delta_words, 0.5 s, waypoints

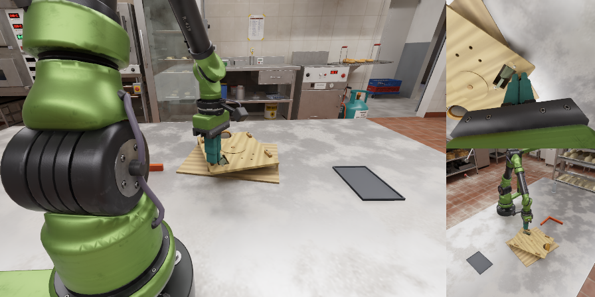R -29 254 487, 1 100 0, -51 0 -86, 6. Camera 314, -1 43 90, 100 1 0

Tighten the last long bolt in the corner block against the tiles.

R left 4 near 2 cw 44 close 1
